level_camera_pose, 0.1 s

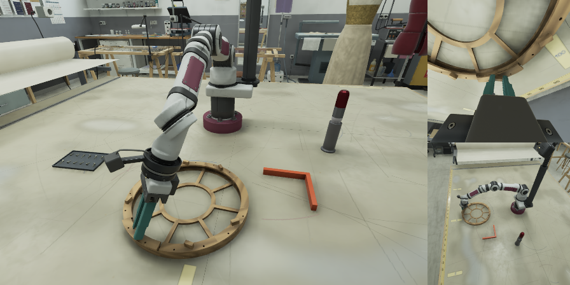R -157 375 308, -38 91 -16, 37 -1 -93, 17. Camera 418, 0 49 87, 100 1 0
R461594327462591484537499407017

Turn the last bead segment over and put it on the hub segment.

R461595327463592484537499407000
